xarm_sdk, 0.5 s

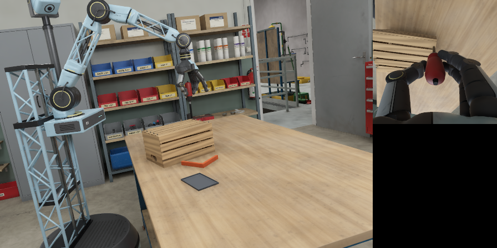R 739 89 1084, 0 0 -100, 77 64 0, 26, tips 0 -27 175, 30 15 178, 0 23 178, -30 95 176. Base. Camera 860 -1593 1250, -10 97 -20, 99 7 -13
arm.set_servo_cartesian([739.5, 88.6, 1084.3, -179.9, 0.1, 129.5])
arm.set_gripper_position(145)
arm.move_thumb(0.0, -26.7, 175.1)
arm.move_index(30.3, 14.9, 177.8)
arm.move_middle(0.0, 22.6, 177.8)
arm.move_ring(-30.3, 94.6, 176.0)
base.move(0.0, 0.0, 0.0)

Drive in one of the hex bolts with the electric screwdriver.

arm.set_servo_cartesian([739.0, 88.5, 1078.2, -179.9, 0.1, 129.5])
arm.set_gripper_position(63)
arm.move_thumb(0.0, -5.8, 166.8)
arm.move_index(30.3, -5.2, 168.7)
arm.move_middle(0.0, 3.8, 170.8)
arm.move_ring(-30.3, 95.5, 176.2)
